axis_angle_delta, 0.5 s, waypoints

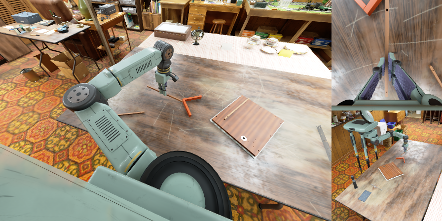R 697 196 827, 0 1 -100, -98 21 0, 6. Base. Head 19 53. Camera 226 24 1306, 56 19 -80, 32 -95 0

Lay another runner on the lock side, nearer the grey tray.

position: -1.4 -19.9 -0.1; rotation: -0.01 -0.01 1.00 23.4; gripper: 0.0
base: 0.0 0.0 0.0
